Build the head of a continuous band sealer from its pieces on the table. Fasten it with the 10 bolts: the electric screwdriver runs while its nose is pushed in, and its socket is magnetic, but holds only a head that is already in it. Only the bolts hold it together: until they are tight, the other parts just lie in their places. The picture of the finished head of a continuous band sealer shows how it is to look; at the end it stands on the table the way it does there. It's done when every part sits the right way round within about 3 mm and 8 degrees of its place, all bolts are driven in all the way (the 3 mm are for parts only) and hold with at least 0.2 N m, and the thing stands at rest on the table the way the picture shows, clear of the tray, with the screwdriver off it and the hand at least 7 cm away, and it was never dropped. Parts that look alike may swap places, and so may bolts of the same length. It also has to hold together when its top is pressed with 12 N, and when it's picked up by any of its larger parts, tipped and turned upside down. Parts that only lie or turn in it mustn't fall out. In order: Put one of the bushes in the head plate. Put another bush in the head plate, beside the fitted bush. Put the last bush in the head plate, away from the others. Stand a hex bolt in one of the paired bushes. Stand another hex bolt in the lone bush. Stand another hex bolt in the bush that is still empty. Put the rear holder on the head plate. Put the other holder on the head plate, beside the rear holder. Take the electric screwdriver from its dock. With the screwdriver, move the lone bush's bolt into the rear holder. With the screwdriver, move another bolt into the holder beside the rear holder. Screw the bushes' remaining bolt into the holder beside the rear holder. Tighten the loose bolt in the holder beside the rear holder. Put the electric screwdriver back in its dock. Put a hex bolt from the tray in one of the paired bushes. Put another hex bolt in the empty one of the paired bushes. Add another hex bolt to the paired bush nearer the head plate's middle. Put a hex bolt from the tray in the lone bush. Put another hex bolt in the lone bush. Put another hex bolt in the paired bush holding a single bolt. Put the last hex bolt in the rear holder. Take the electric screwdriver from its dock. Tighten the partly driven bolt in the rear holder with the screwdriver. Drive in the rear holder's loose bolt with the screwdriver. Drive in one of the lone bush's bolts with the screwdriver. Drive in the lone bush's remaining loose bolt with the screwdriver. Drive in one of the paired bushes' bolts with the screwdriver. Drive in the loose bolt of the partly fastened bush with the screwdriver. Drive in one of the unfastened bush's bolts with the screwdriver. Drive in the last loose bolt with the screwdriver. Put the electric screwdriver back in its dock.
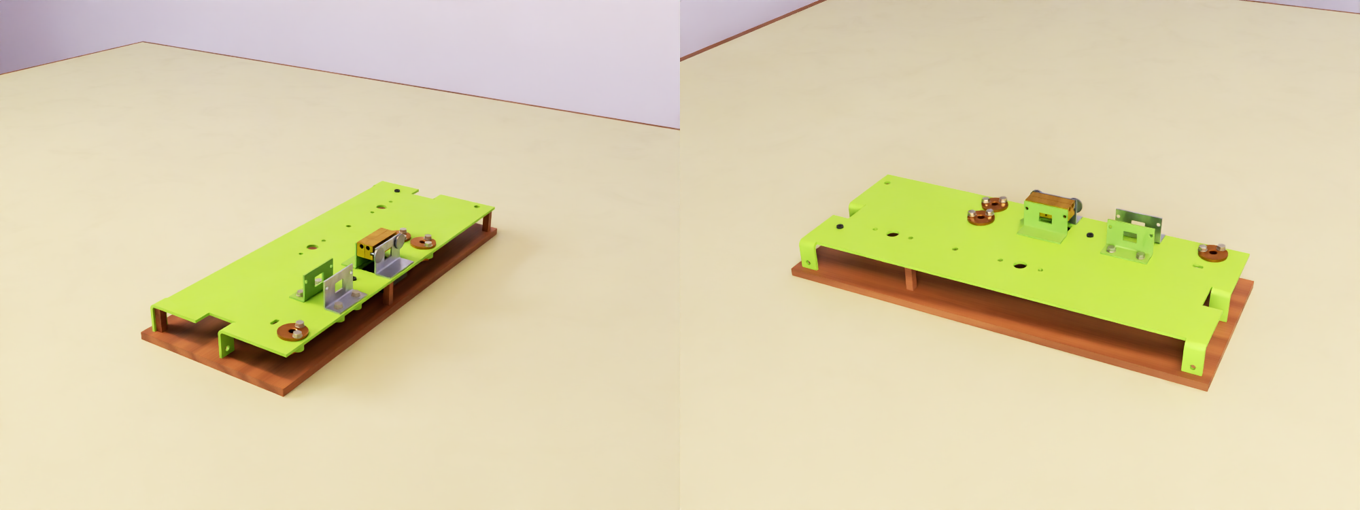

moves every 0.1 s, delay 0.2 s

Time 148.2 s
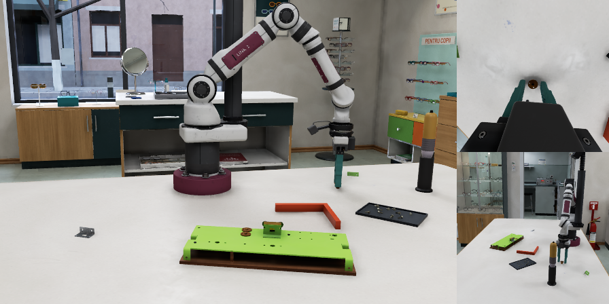C511 R582592582500600500483500401022

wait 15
R500499500
R500497500
R501495499
R501493498
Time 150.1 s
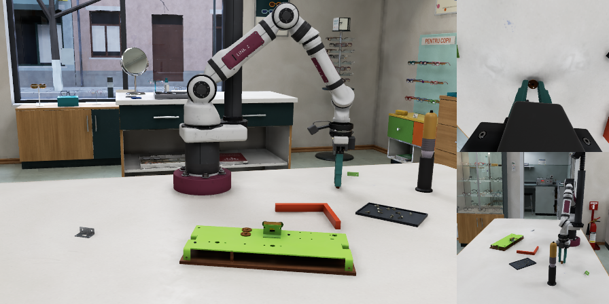C511 R582592582500600500483500401021

R500489495
R499486490500501501500
R498485477501502502500
R496486464501503504500
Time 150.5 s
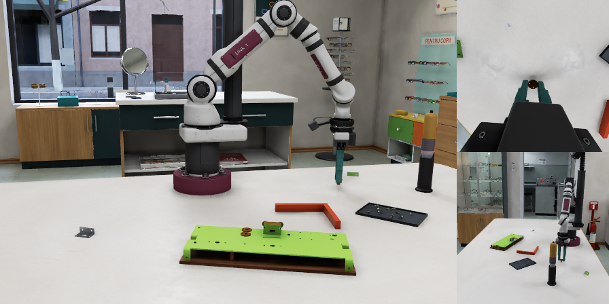C511 R582587580500600500483500401021

R494488454502504505500
R493491450502504505500
R493493447503504505500
R494493446503504504500
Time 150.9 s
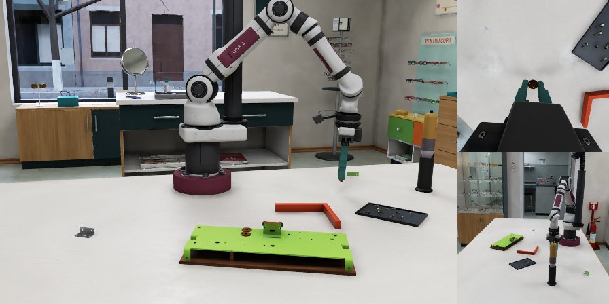C511 R580582563494600504478503402021

R494493446503505503500
R494493446503505502500
R491494447504504502500
R489496448504504501500
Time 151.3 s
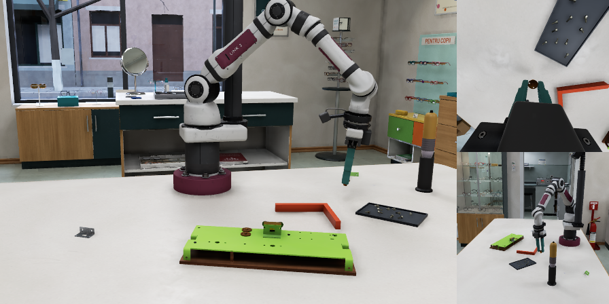C511 R578579541490599511471507404021

R487497448503504500500
R487497448503504499500
R486499448504504498500
R485501448504503497500
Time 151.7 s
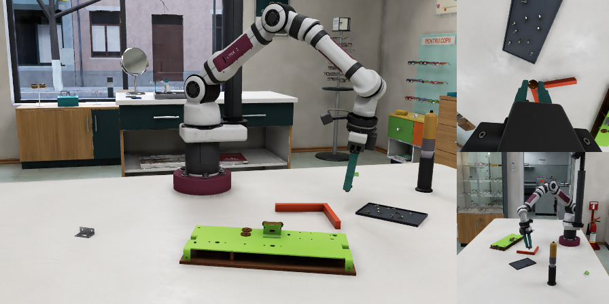C511 R573577522491598517467513407021

R484501447503503496500
R483501447502503496500
R483501448501503495500
R483502449500502494500
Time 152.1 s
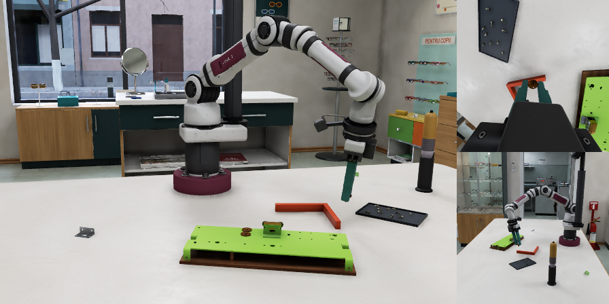C511 R566577498497597524463521410021

R481503450499502494500
R480503454499502494500
R483505464499501495500
R487509475498501496500
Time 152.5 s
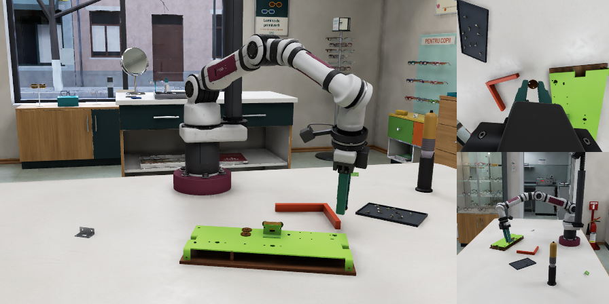C511 R560577480505597525462525411021

R492511486
R497511494499500499500
R499509498
R499507499
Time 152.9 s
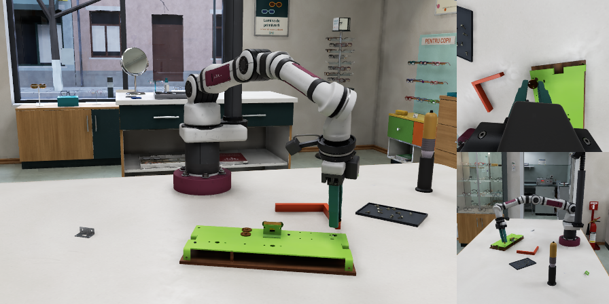C511 R555581471510597523462525411021

hold
hold
R500500500
hold
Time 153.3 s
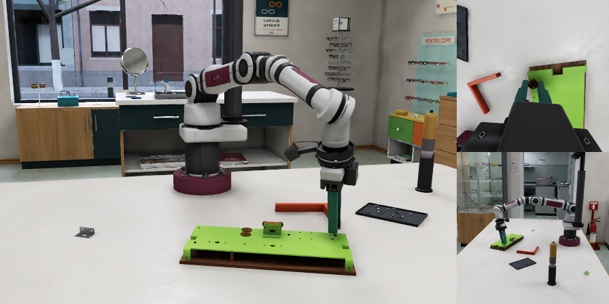C511 R554583471510597523462525411021

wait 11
R500501500500501500500
R500502501500503500500
R499502502
R499501502501502500500
R500501501
R500502500
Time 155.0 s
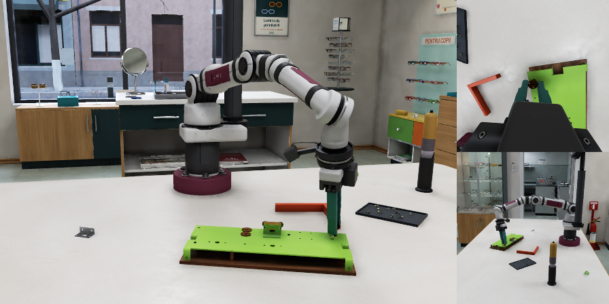C511 R554584472510597523460525412021

R500503500
R500503500
R500502500
R500502499
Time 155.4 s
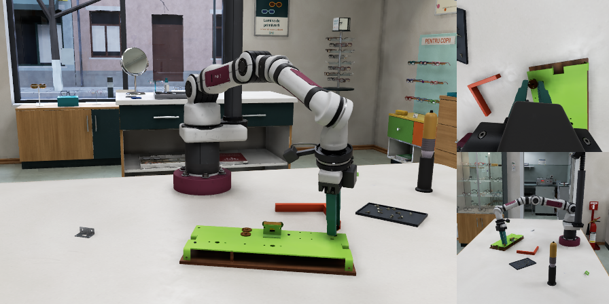C511 R554584472511597524459526412021

R500502499499500500500
R500502498497500501500
R499502498496500502500
R499502499494500503500
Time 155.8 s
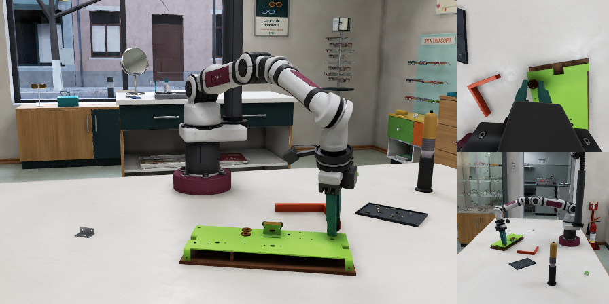C511 R554585471511597523459525412021

R499503499493500503500
R499502500492500504500
R499503501492500504500
R499503502492500504500
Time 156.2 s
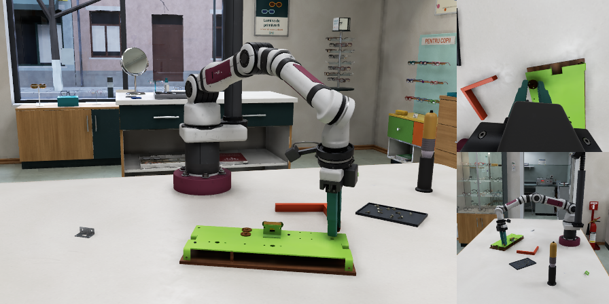C511 R554585471508598516458518411021

R499503502493500503500
R499503502495500503500
R499503502497500502500
R499504502498500502500
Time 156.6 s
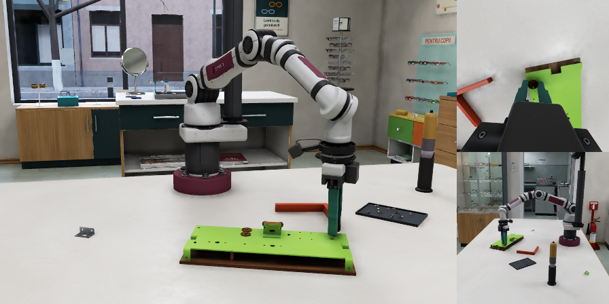C511 R555585471503600502458503409021

hold
R499503501500500501500
R499503501
hold
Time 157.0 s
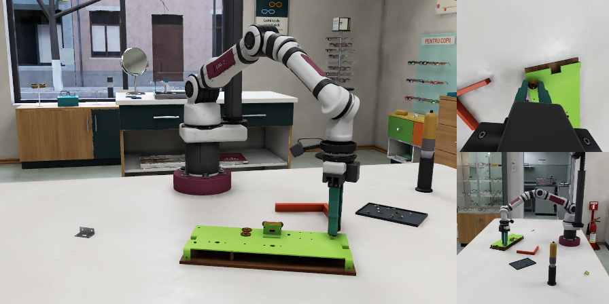C511 R555585471501600499458500409021

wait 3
R499502501
R499500501
R499498501
R500497500501500500500
R500497500503500499500
R500498500504500498500
R500499501505500497500
